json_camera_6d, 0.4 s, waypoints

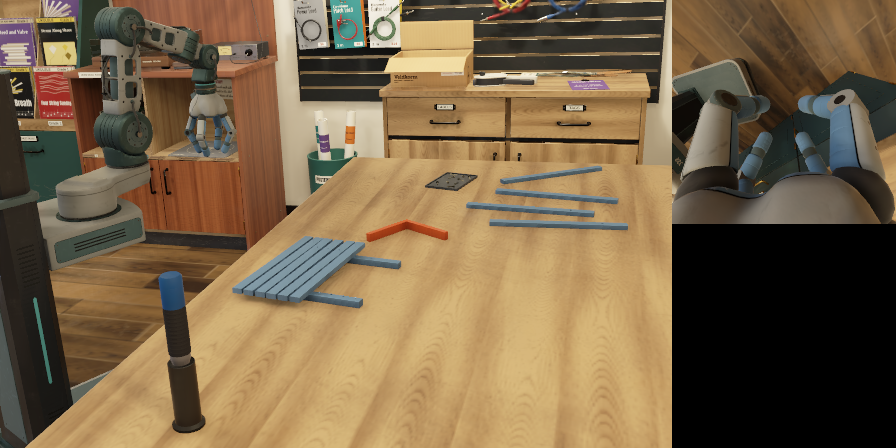R -360 -222 2338, 5 95 32, 97 4 -25, 57, tips 0 -38 158, 39 0 158, 0 38 158, -38 0 158. Base. Camera 1400, -5 -94 -32
{"arm": {"position": [-0.360, -0.222, 2.338], "rotation": [0.251, -0.323, 0.912, 0.967, 0.035, -0.254], "gripper": 0.057, "thumb": [0.000, -0.038, 0.158], "index": [0.039, 0.000, 0.158], "middle": [0.000, 0.038, 0.158], "ring": [-0.038, 0.000, 0.158]}, "base": [0.000, 0.000, 0.000]}

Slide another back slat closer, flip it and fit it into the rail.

{"arm": {"position": [-0.350, -0.220, 2.330], "rotation": [0.271, -0.322, 0.907, 0.961, 0.042, -0.272], "gripper": 0.057, "thumb": [0.000, -0.038, 0.158], "index": [0.038, 0.000, 0.157], "middle": [0.000, 0.038, 0.157], "ring": [-0.038, 0.000, 0.158]}, "base": [0.046, -0.006, -0.255]}
